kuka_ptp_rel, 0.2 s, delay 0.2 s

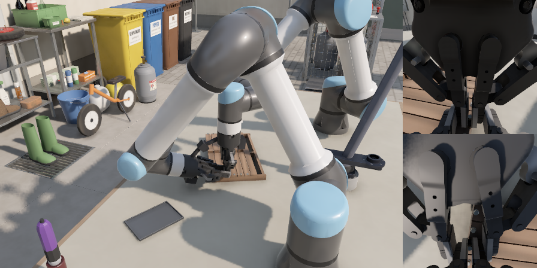R joints 49 29 100 130 91 15, 362 132 812, 2 0 -100, 56 -83 1, 4. L joints 0 31 112 77 54 15, 377 144 807, -74 -58 -34, -61 79 0, 31. Camera 72 1046 1454, 34 -82 -47, -93 -38 -2

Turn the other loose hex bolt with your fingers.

R: GRIP(0.0)
L: GRIP(0.5)
